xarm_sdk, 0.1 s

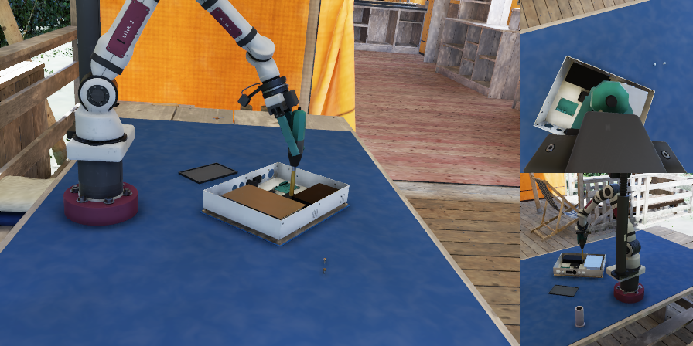R 459 24 177, 42 -20 -88, -40 -92 1, 34. Camera 283 -1167 557, 7 93 -35, 100 -5 8
arm.set_servo_cartesian([459.4, 24.2, 176.7, 179.3, -27.8, -23.3])
arm.set_gripper_position(361)

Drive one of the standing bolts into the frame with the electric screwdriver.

arm.set_servo_cartesian([460.9, 18.7, 198.7, 179.3, -27.8, -22.8])
arm.set_gripper_position(3)
